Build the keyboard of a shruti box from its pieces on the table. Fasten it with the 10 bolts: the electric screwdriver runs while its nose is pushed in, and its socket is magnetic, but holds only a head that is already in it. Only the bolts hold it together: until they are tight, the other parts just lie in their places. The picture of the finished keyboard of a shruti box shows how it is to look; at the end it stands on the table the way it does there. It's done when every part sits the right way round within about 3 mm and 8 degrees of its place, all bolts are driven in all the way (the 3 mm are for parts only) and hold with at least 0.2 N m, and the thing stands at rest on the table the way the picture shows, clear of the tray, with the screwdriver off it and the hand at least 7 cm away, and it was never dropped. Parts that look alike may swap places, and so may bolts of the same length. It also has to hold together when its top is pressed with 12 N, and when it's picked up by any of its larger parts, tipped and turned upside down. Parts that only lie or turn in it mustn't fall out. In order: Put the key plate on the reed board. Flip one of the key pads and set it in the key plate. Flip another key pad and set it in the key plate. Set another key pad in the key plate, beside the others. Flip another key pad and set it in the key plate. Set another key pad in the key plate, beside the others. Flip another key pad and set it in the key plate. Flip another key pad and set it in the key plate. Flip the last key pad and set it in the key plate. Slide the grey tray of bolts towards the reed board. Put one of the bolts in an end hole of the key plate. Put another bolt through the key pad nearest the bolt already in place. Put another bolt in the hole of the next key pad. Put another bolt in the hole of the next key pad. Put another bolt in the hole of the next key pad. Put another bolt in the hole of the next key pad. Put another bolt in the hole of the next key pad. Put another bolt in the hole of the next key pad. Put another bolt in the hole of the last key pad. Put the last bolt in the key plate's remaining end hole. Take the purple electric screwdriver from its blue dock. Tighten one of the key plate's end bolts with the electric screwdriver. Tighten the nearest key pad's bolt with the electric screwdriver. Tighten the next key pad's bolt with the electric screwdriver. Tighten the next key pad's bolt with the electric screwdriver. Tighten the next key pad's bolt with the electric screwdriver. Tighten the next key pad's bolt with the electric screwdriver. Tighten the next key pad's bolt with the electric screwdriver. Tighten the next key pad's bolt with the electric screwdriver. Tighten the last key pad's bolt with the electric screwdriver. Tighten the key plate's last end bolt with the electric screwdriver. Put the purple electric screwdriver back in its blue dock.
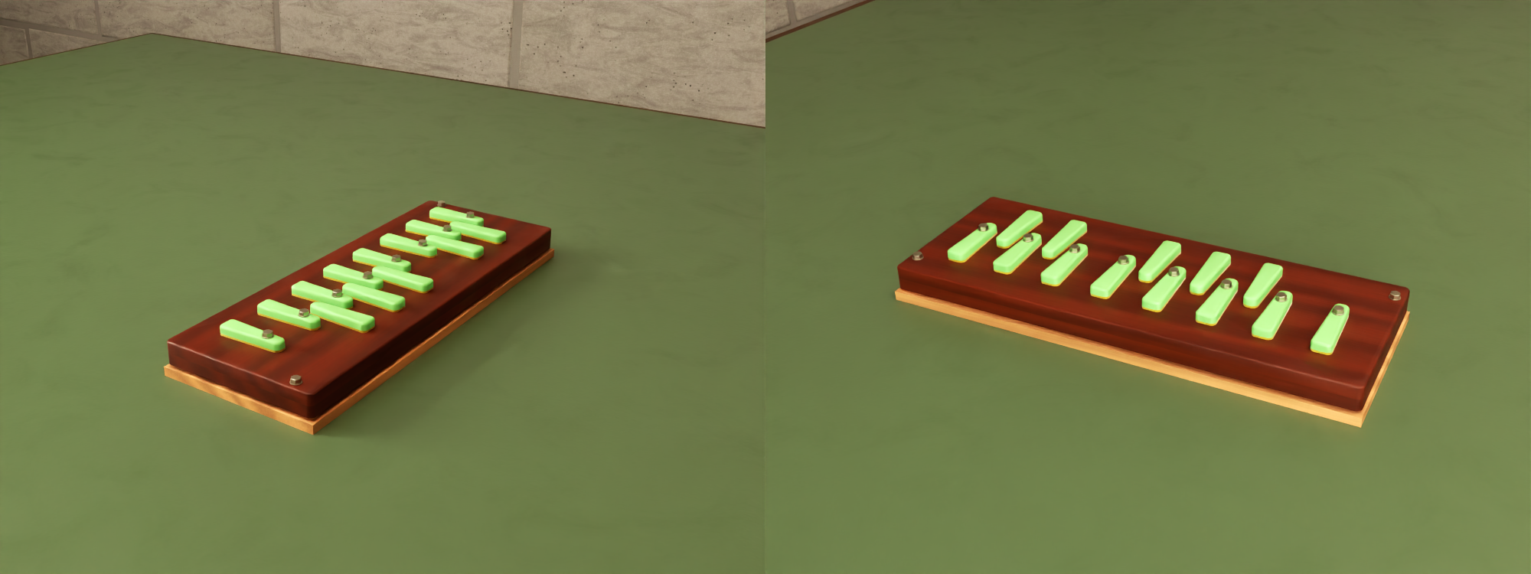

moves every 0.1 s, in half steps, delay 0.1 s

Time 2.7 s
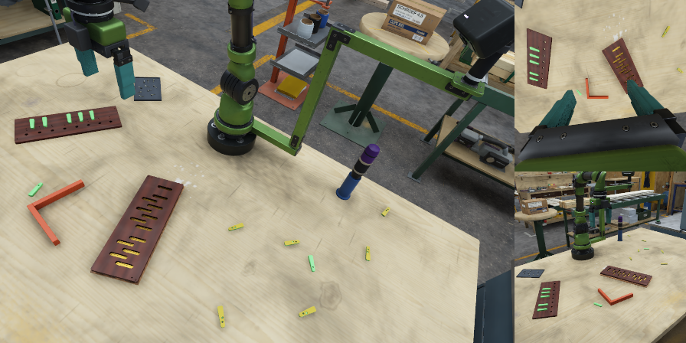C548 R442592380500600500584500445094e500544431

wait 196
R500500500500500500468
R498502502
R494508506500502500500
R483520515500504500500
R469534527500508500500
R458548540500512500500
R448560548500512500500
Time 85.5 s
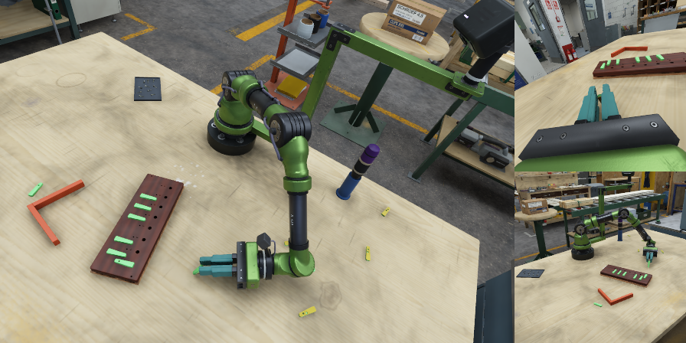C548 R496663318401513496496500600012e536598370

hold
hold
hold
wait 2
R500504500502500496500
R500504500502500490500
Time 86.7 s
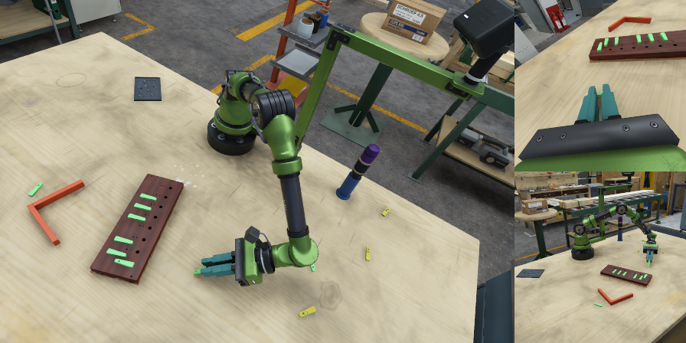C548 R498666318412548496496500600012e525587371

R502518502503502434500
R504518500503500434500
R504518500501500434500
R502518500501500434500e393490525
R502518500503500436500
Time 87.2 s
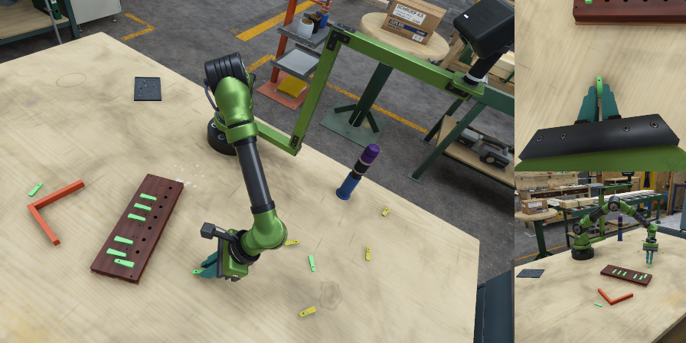C548 R500671318456590498496500600012e500576377

R502516500503500440500
R502514500502500448500
R502510500500502466500
R500504500499502484514
R500502500500500494505
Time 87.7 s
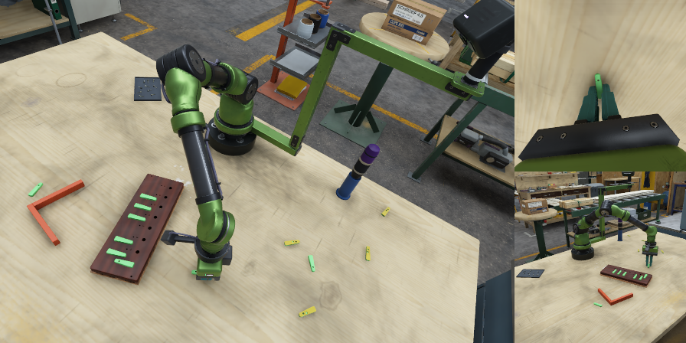C548 R500674319498600500497500600012e477579382

hold
hold
hold
hold
hold
hold
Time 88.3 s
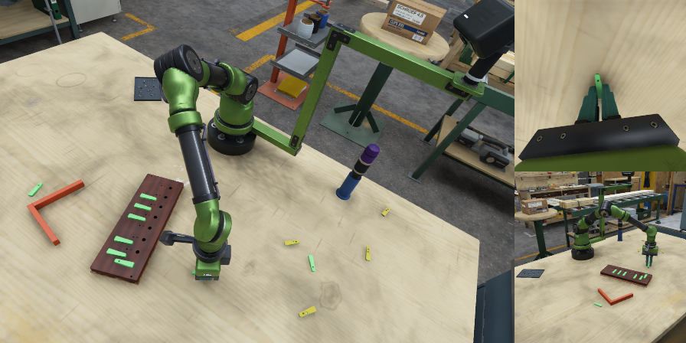C548 R500674319500600500497500600017e476580383

hold
hold
hold
R504502500
hold
R506504500
R504504500500500500496
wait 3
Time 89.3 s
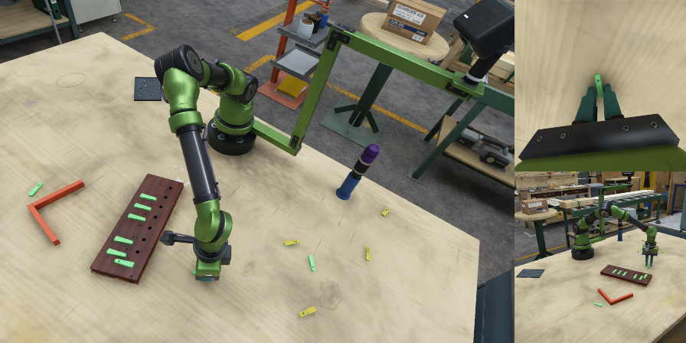C548 R500674318499600500497500600017e476579382

R504504500500500498496
hold
R504504500500500500497
hold
hold
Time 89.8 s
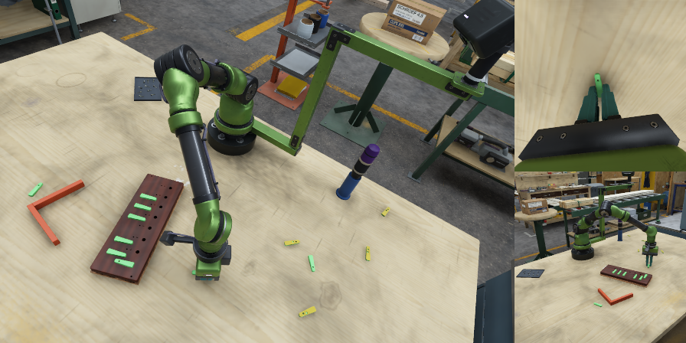C548 R500674318500600500497500600012e476580382

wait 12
R502500502
R500492502
R494480502
R480462503500504500500
R466448508500506500500
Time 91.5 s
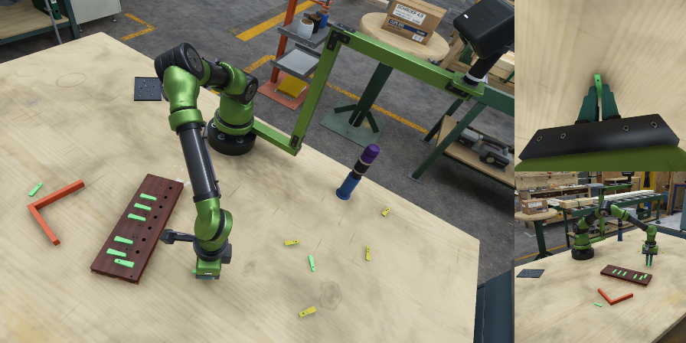C548 R500672319500600500497500600012e476578383

R448446510500508500500
R431454515500512500500
R417470518500514500500e468488538
R411486518500514498500
R409500518500514498500
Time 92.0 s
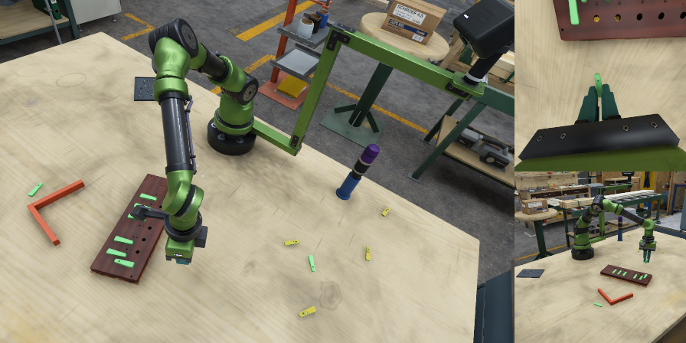C548 R482660323500600500508500600011e469572394

R409508518502514500500
R419516516502514502500
R435522513500512502500
R458524508
R478522503500504500500
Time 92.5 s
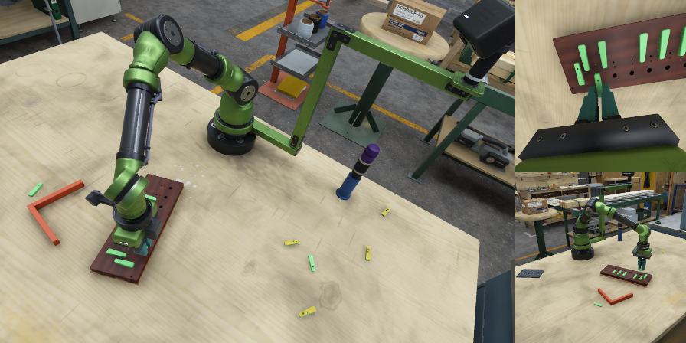C548 R461663327500600500519500598011e463574398

R492512500
R498504500
R500502500
hold
hold
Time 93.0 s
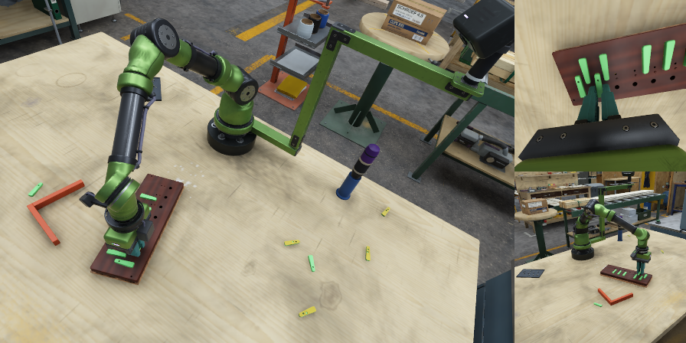C548 R459666327500600500521500598011e462576398

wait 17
R500502500
R500504498500498500500
R500508498500496498500
R500510498498496498500
R500508500
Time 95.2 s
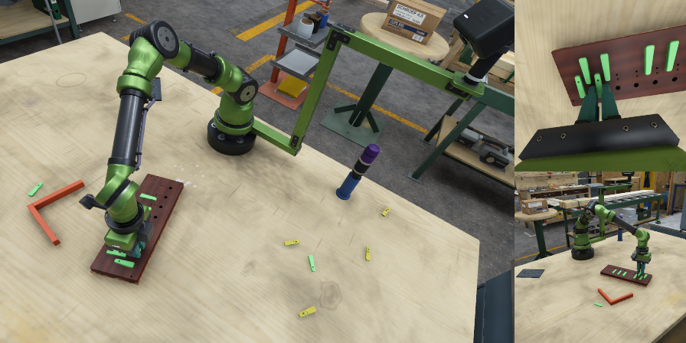C548 R459667327501600500519500598011e462576397

R500506500500498500500
R500504500
R500502500
R500502500
hold
hold
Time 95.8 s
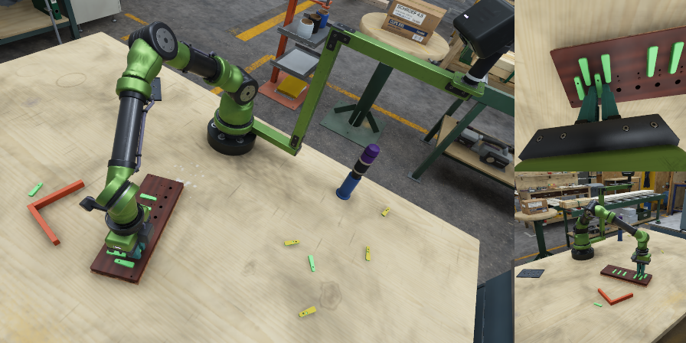C548 R459669327501600500518500598011e461577397

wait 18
R500500500500500500507
hold
hold
hold
hold
hold
hold
hold
R500498500
R494492502500504500500
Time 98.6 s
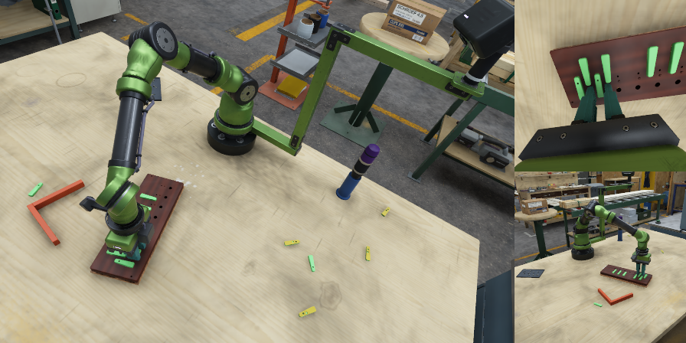C548 R459669327501600500518500598018e461577397

R486482507500508500511
R469474515500518500500
R451470526500532500500
R432472535500542500500e486486535
R420476540500548500500
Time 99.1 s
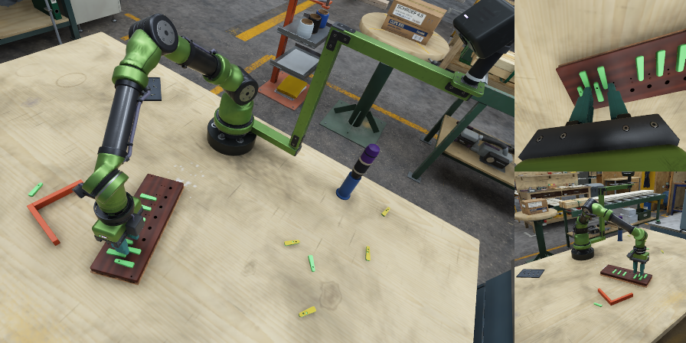C548 R450662331501600499536500593029e460573403

R416482542500552500500
R414490544502554500500
R412496546502556500500
R414500548500556500500
R414502548500554502500e477512523
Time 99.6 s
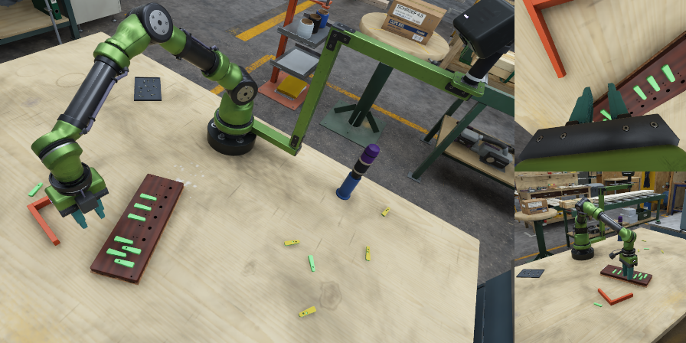C548 R426659343501600499577500564029e455573410

R412502546500554502500
R412502546500554500500
R412504546500554500500
R412508546502554500500
R416514546502552500500
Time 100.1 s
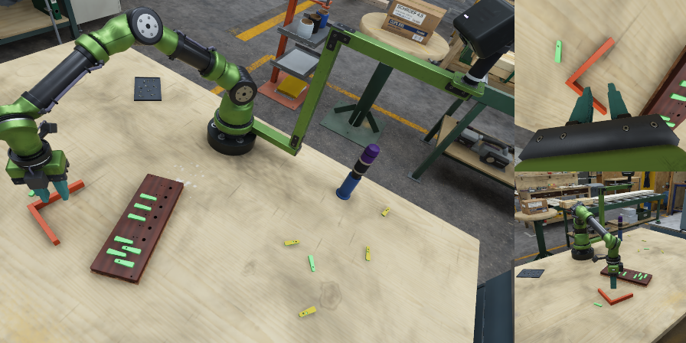C548 R404660355500600499598500521029e450578414

R424520544500548500500
R434524537500542502500
R453522526500528502500
R473520513500516500500
R488512505
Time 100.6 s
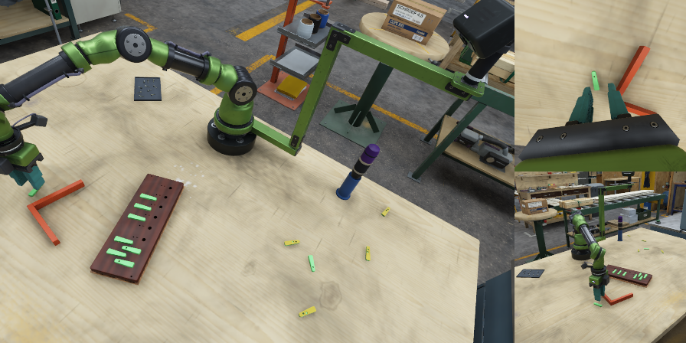C548 R385665366500600500598500479029e443589413

R498504500
R500500500500500502500
hold
hold
hold
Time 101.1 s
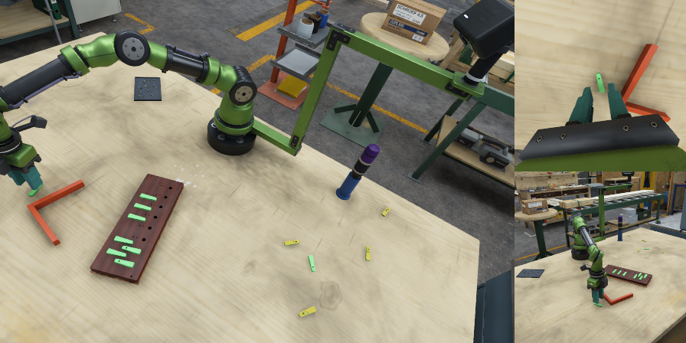C548 R384666367500600500597500477029e443589413

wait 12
R500500500500500500494
R500502498
R500504498
R500514496500498500504
R500522494
R498530490500498500500
R498532490
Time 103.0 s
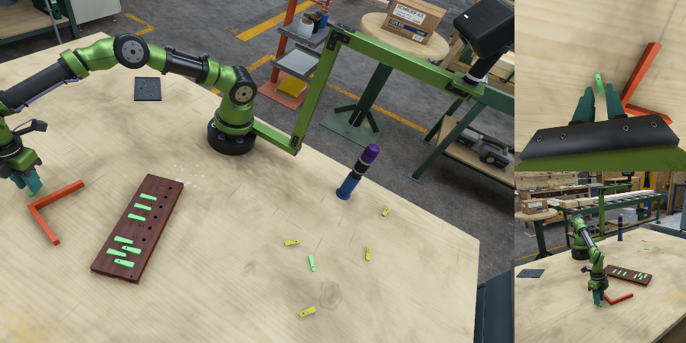C548 R384669366500600500598500478023e443591412

R500526496
R500514498
R500506500
R500504500
R500504500500500500476
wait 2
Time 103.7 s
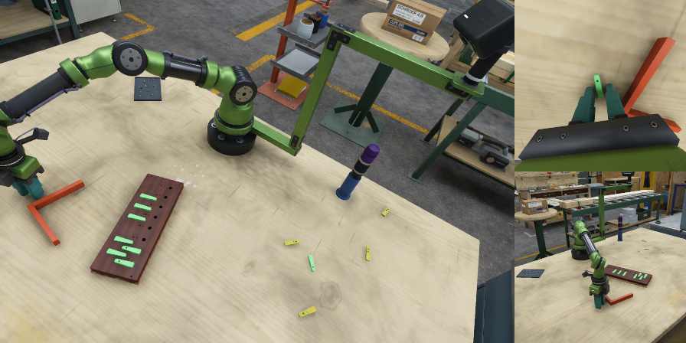C548 R384674364500600500598500479023e442595411

hold
hold
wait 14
R500502500
R504494498500496500500
R510482496500492500500
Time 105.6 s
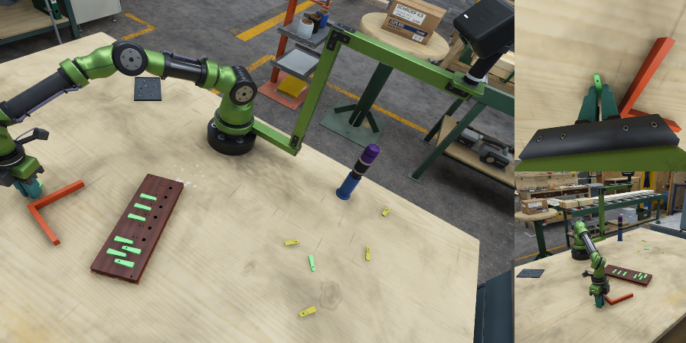C548 R384674364500600500598500480011e442594411

R526466491500484500500
R543454484500474500500e517452513
R561452477500464500500
R573456473500456500500
R583468466500452498500
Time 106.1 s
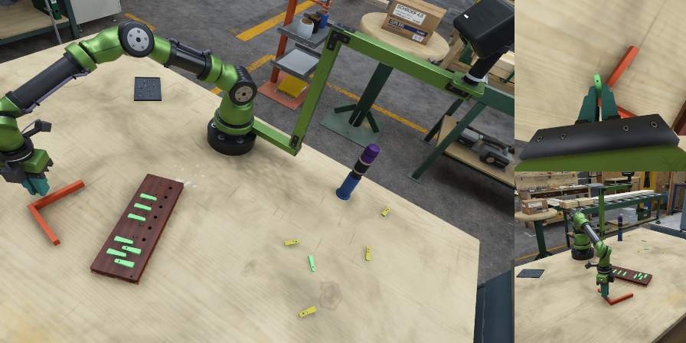C548 R397663359499600500600501508011e448581414

R589480466500448498500
R593488468500446500500
R597494468500446500500
R597500468500446498500
R595502468500444498500e516486495
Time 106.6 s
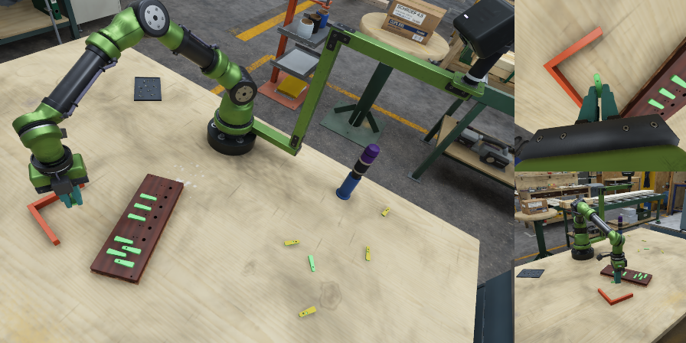C548 R423660350500600500583500556011e455571413

R593504466500444500500
R592506462500446500500
R594506460500446498500
R590508464500446498500
R581512468500452500500
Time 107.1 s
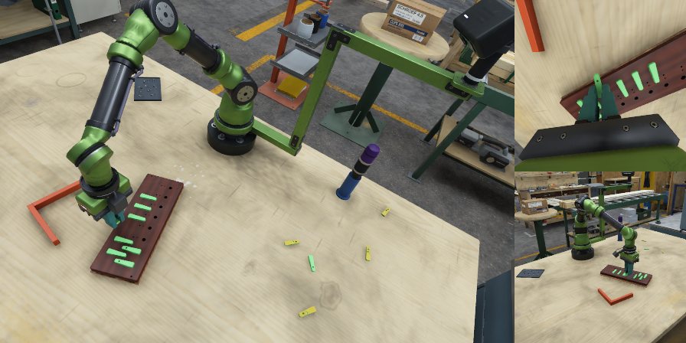C548 R446661341501600500548500588011e459569410

R569516473500460500500
R549516482500472500500
R528516491500484500500
R512512495
R502506498
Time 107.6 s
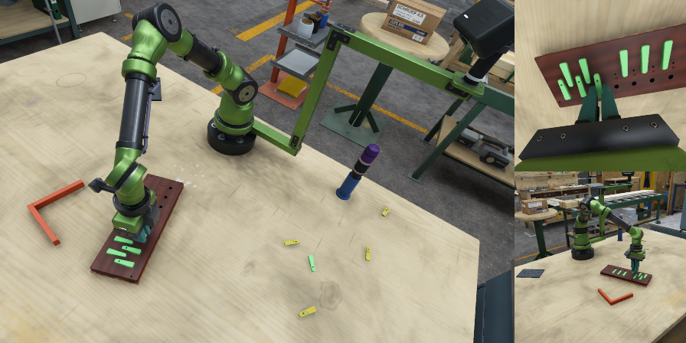C548 R460665335500600500521500598011e462570404

hold
hold
hold
R500500500
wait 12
R500502500
hold
R500506500500498498500
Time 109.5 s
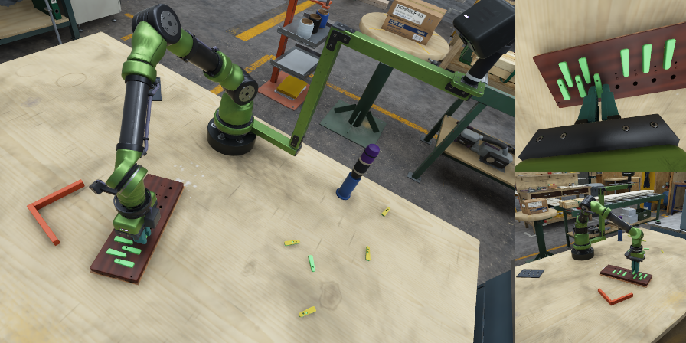C548 R460666335500600500522500598011e462571403

R498510500
R498510500
R500508500e492508502
R502506500
R500504500
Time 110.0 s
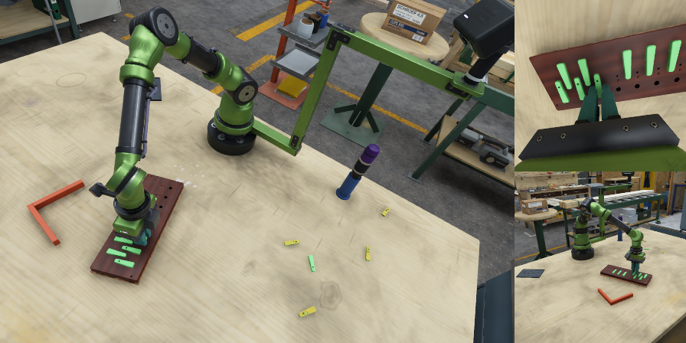C548 R460668335501600500521500598011e460572403

hold
R500502500
hold
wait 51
R500502500498500500515
R500502500498500500508
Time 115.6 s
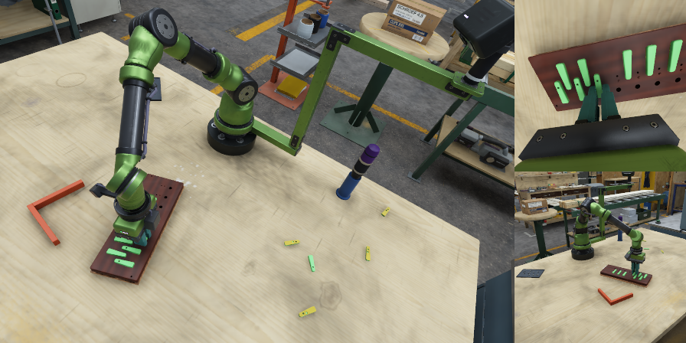C548 R460669335501600499521500598011e460573403

hold
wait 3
R502500500
hold
R504496500
R510488500500498500500
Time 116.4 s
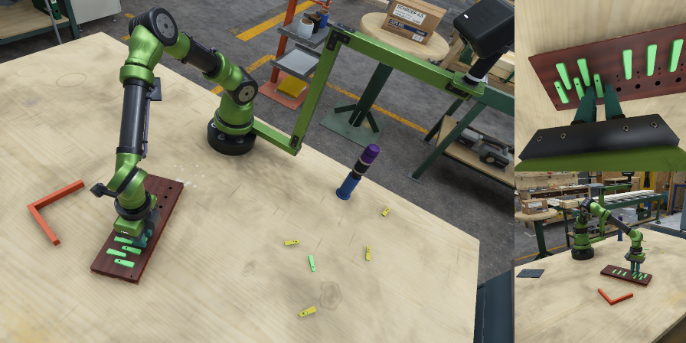C548 R460669335501600499521500598019e460573403

R524478501500496500511
R548470504500492500500
R568466505500490500500
R584468504502488500500
R594476504502486500500
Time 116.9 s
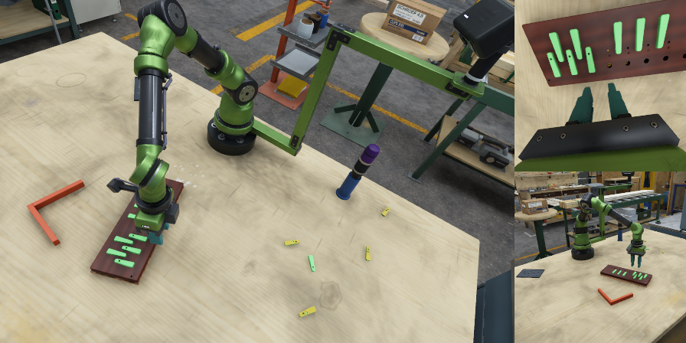C548 R473661336501600499514501599030e465567404

R600488503500486500500
R600496505500486500500
R602498505500486500500
R602500505500484500500
R602502505500484500500e529502475
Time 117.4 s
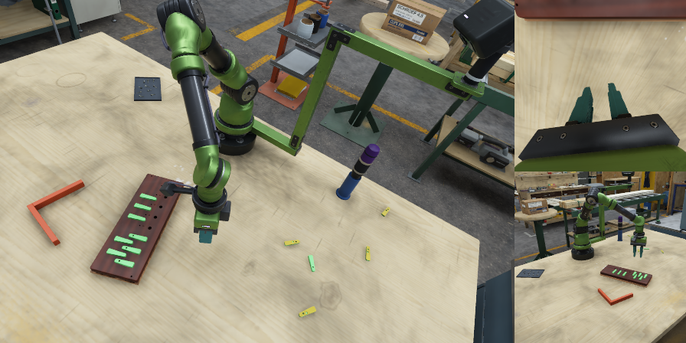C548 R503659337500600500499500600030e477562399

R602500507500486500500
R603502509500486500500
R602504507500484500500
R598510505500486500500
R594516506500486498500
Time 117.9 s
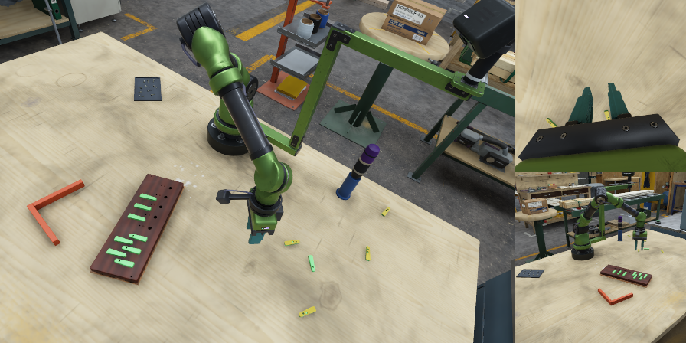C548 R529660339500600500486500599030e485563393

R586522506500486498500
R570522503500490500500
R546522502500494500500
R526518501
R512510501
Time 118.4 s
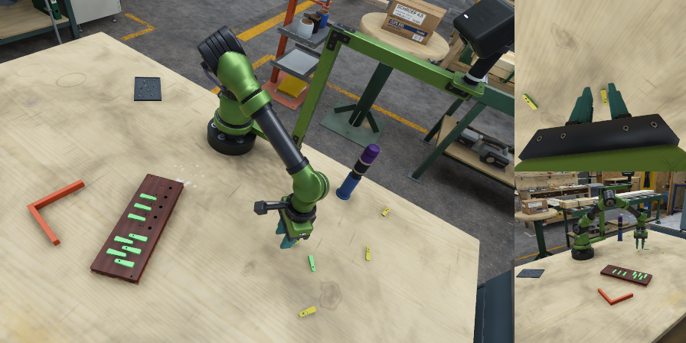C548 R548666340500600500477500597030e497569383

R504504500
R500502500500498500500
R498500500
hold
hold
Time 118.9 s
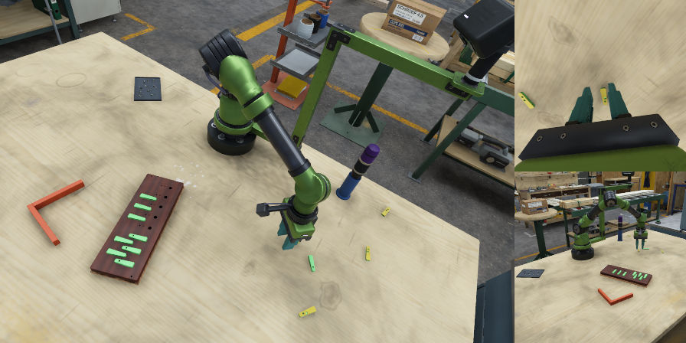C548 R549666340500600500476500597030e497569383

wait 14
R500500500500500500496
R500502500
R500506502
R502516504500502500500
R502524504
R504530504500502500500e499518486
R504530502
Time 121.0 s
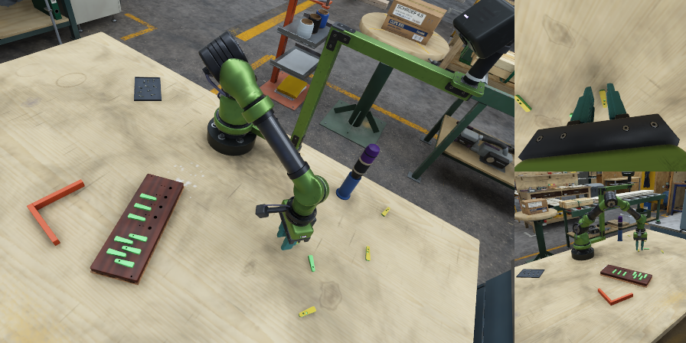C548 R549670341500600500477500597026e497571381

R502522502
R500514500500500500503
hold
R498502500500500500496
hold
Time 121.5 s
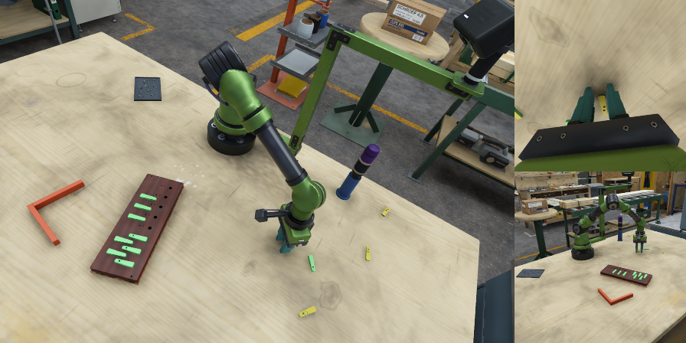C548 R549674341500600500477500597029e497573379

R500502500500502500496
hold
R500502500500500500496
R500502500500500500496
R500502498500500500496
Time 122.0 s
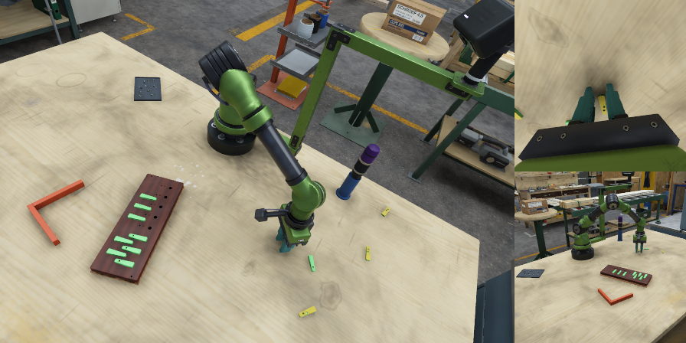C548 R549674341500600500478500598025e497573379

hold
hold
R500502500500500500496
R500504500500500500496
R498502500500500500500
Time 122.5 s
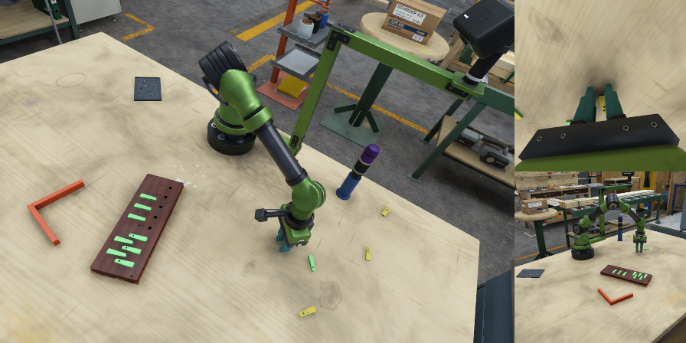C548 R549674341500600500478500598020e497573379

R498502500500500500497
hold
hold
hold
R500502500500500500497
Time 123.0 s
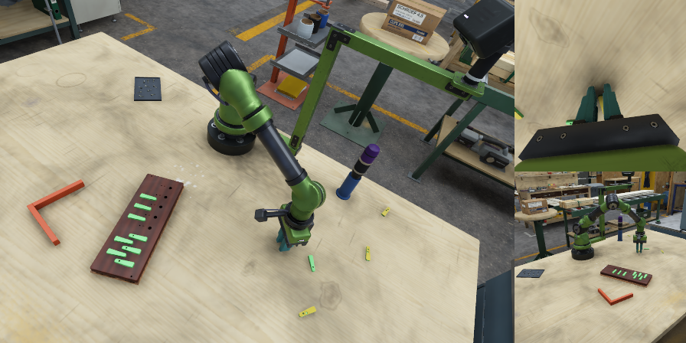C548 R549674341500600500478500598012e497573379

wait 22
R500500500
R498496500
R492478498498500506500
R482456499497502512500
R468436497495504522500
R452424496494504534500
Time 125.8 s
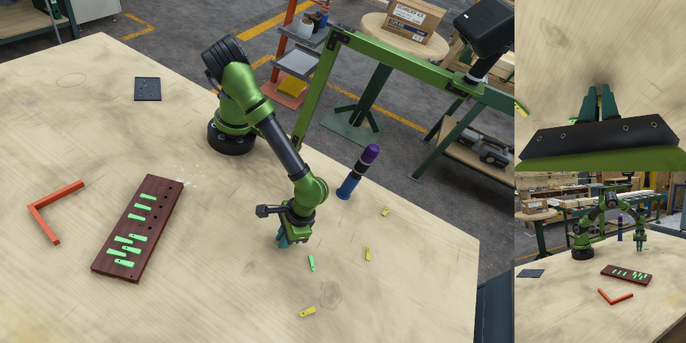C548 R546668341493600498479500598012e500567384

R438426497492504544500
R426434499490506552500
R414454500491508560500
R404474498491510566500
R402488499491510568500
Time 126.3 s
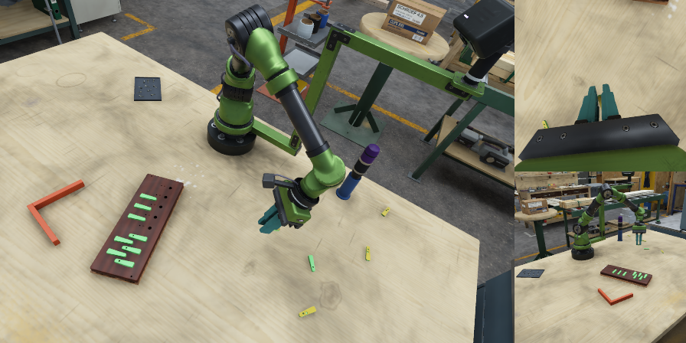C548 R526651340448585492485500599012e512560391

R404494498491508570500e545530470
R408506498491508570500
R412518500493508570500
R422532502495508564500
R434544501496506554500
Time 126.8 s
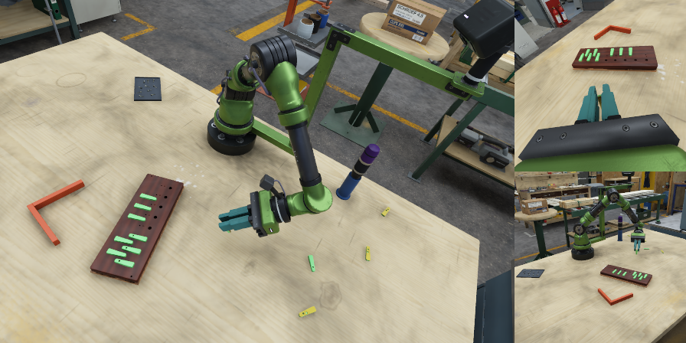C548 R503652340409542494493500600012e522569383

R456544500500504536500
R480536501501502516500
R496524500
R502514498500500502500
R508508500
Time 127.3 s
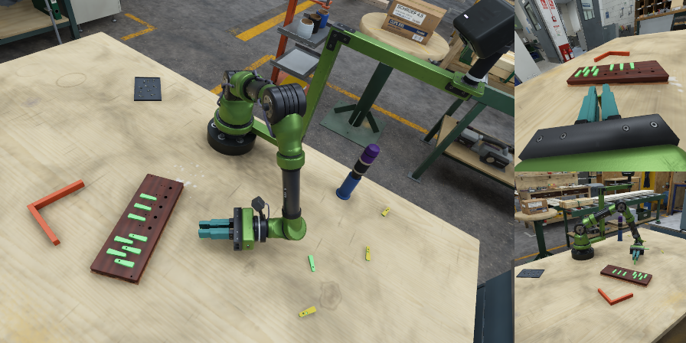C548 R493662340401514497497500600012e530586373

R512504501
R516504501500498498500
R520506501
R522506501
R520508501
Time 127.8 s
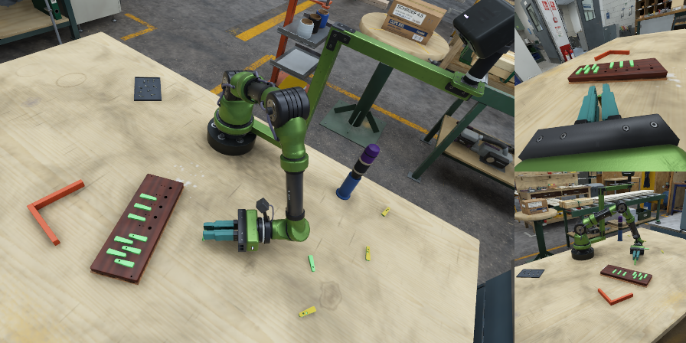C548 R497662340401513496496500600012e533587374

R514506501
R508506502
hold
hold
hold
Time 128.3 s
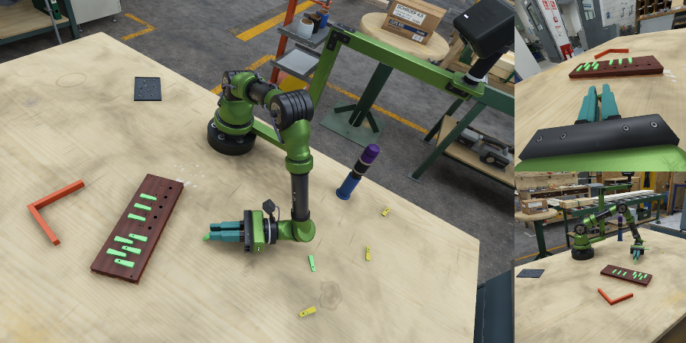C548 R500663341401514496496500600012e534588374

hold
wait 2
R500502500500500496500
R500504502502500492500
R500508502503500478500e462478500
R504510502502502462500
